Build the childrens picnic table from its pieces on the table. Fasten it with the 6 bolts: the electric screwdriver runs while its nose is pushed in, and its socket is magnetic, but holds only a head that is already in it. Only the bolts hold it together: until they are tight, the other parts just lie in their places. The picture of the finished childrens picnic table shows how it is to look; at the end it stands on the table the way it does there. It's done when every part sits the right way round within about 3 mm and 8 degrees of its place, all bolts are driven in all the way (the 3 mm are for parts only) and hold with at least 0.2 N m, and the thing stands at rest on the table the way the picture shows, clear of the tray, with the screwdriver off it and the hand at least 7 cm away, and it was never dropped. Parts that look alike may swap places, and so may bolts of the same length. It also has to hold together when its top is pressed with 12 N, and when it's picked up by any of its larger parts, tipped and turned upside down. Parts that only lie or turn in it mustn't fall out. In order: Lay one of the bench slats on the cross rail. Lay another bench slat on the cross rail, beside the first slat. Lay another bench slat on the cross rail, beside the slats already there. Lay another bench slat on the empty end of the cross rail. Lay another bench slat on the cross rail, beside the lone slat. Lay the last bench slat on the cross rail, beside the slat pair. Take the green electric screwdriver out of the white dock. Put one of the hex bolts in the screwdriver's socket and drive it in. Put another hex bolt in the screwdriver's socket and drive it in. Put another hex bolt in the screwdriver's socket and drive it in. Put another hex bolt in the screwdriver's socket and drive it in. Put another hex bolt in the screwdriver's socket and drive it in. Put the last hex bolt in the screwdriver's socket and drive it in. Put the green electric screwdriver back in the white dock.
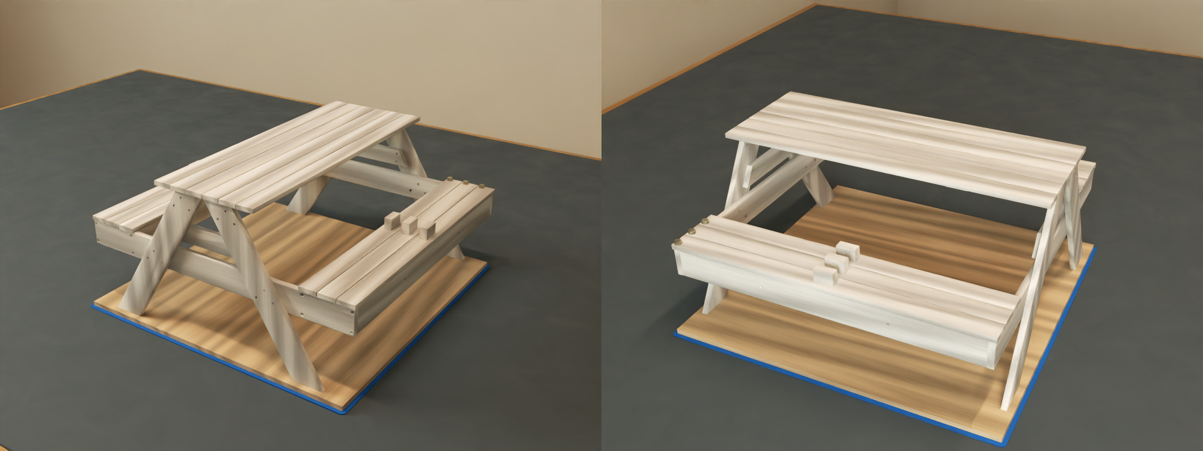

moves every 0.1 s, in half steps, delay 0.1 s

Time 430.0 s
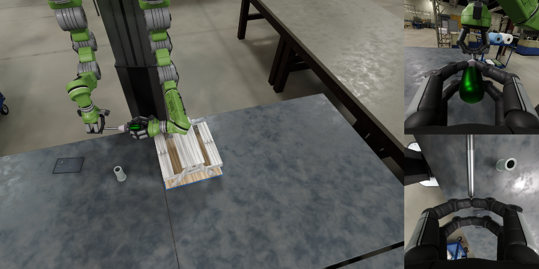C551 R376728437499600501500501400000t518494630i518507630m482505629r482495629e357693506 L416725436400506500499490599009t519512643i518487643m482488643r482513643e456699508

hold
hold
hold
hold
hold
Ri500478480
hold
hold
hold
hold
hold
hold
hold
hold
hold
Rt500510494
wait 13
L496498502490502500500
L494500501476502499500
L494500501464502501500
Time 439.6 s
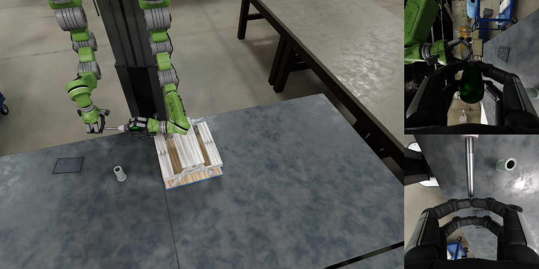C551 R376728437500600501500501400000t518494630i518507630m482505629r482495629e357693506 L415725437400504498504600500009t519512643i518487643m482488643r482513643e455707510

Ri498485486 L498496503533500500500
Ri498485486 L496496502539500502500
Rt500508494i500492496m500489493r500511493 L497496500539498502500
Rt500506496i500494498m500491495r500509495 L498496499540498500500
Rt500503498i500498500m500495498r500505498 L500498503494500501500
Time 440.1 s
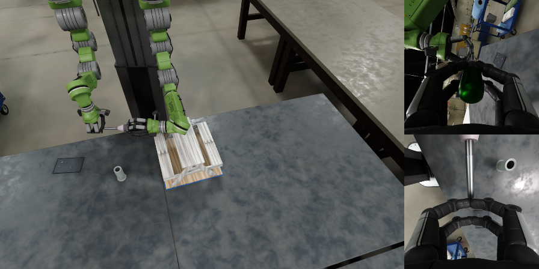C551 R376728437500600501500501400000t518493630i518504628m482505630r482495630e357693506 L415724437400504498504596526009t519512643i518487643m482488643r482513643e455706510

Ri500497499 L499498504
Rt500504498i500496498m500494496r500507496
Ri500495498m500492496
Rt500505497i500494497m500492495r500509495
Rm500491495
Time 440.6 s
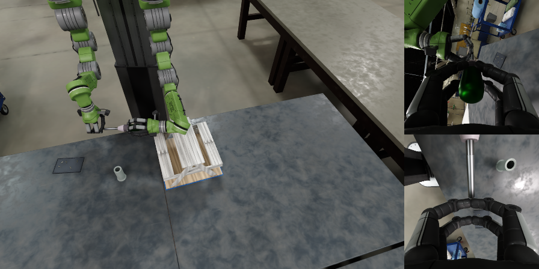C551 R376728437500600501500501400000t518494630i518505629m482506630r482494631e357693506 L415724437400505498504597524009t519512643i518487643m482488643r482513643e455706510

Rt500506496i500493496m500490494r500510494 L499496502502502501500
Ri500492495m500489493r500511493 L500496500517502500500
Rt500507496i500491495m500488493r500512493 L500496500534500501500
Rt500507495m500488492r500513492 L500498500543500502500
Rt500508495i500490494m500487492 L500498503542500501500
Rr500514491 L500498503539498502500
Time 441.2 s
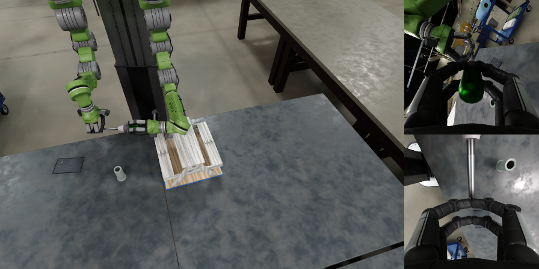C551 R376728437500600501500501400000t518494630i518504629m482506630r482494631e357693506 L415724436400505499504589546009t519512643i518487643m482488643r482513643e455705509

L499498504539498502500
Ri500489493m500486491 L499498504539500502500
L500496503539500502500
L499496502539498502500
Ri500490494m500487492r500513492 L497496500539498502500
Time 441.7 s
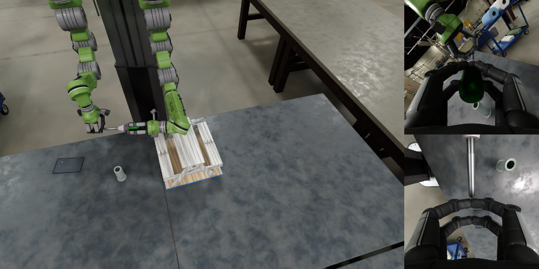C551 R376728437500600501500501400000t518495630i518505629m482506630r482494630e357693506 L416725436400505499502568574009t519512643i518487643m482488642r482513643e456704509

Rt500506496i500492495m500489493r500511493 L497496500539500502500
Ri500491495m500488493r500512493 L497496500539500502500
Rt500507496i500490494m500487492r500513492 L499498502539500502500
Ri500489493r500514491 L499498502539498502500
Rt500507495m500486491 L499498504539498502500
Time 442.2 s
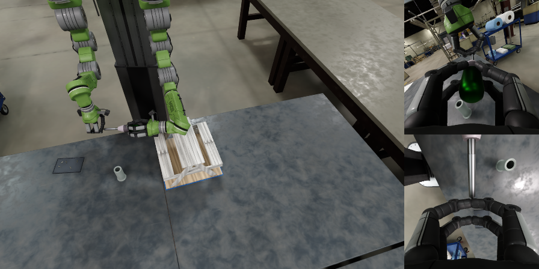C551 R376728437500600501500501400000t518495630i518505629m482506630r482494631e357693506 L415725436400506499502538592009t519512643i518487643m482488642r482513643e456702508

Rt500506496i500491495m500489493r500511493 L499498504539498502500
Rt501505497i500492496m500489494 L499498504539498502500
Rt501506496i500491495m500488493 L499498502539498502500
Rr500512492 L499496502539500502500
Rt500507496i500490494m500487492r500513492 L499498502536500502500
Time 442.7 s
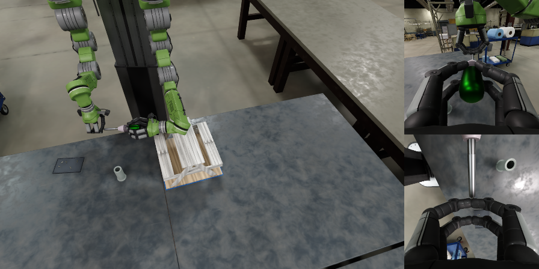C551 R376728437500600501500501400000t519495629i518505629m482506630r482494631e357693506 L415725436400506499499504600009t520512643i518487643m482488642r482513643e456701508

Rm500488492r500512492 L499498502524500501500
Rt500504498i500494497m500492495r500508495 Lm500525486
Rt500502499i500497499m500494497r500506497
L499496504499500502500
hold
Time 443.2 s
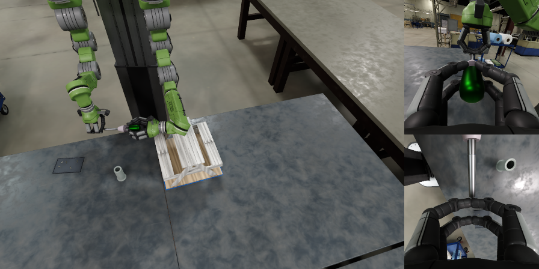C551 R376728437500600501500501400000t519495630i518505629m482506631r482494631e357693506 L415725436400506500499490599009t520512643i518487643m482488642r482513643e456700507

hold
Rt500503498i500496498m500493496r500507496
Rt500504497i500495497r500508495
Ri500494497m500492495
Rt500505497i500493496m500491494r500509494
Rm500490494r500510494
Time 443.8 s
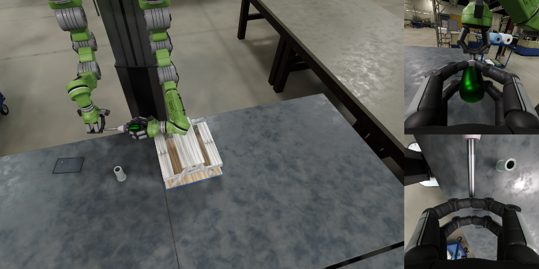C551 R376728437500600501500501400000t519495630i518505629m482506631r482494631e357693506 L415725436400506500499490599009t520512643i518487643m482488642r482513643e456700508

Rt500506496i500492495m500489493r500511493
Ri500491495r500512493
Rt500507495i500490494m500488492r500512492
Rt500506496i500491495m500489493r500511493
Rt500503498i500495498m500493496r500507496
Rt500502499i500497499m500494497r500506497
hold
Ri500497498
Rt500504498i500496498m500493496r500507496
Ri500495498m500492496
Rt500503499i500497499m500494497r500506497
hold
hold
Ri500496498
Rt500504498m500493496r500507496
Ri500494497m500492495r500508495
Rt499505497i500494496m500491495r500509495
Ri500493495m500490494r500510494
Rt500506496i500492495
Ri500491495m500489493r500511493
Rt500507496m500488493r500512493
Rt500504498i500494497m500492495r500508495
Rt500502499i500496498m500494497r500506497
hold
hold
hold
Rt500503498r500507496
Rr500506496
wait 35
Rt500502499i500497498r500506497
Rt500500499i500500499m500498498r500502498
Rt500496500i500504500m500503499r500497499
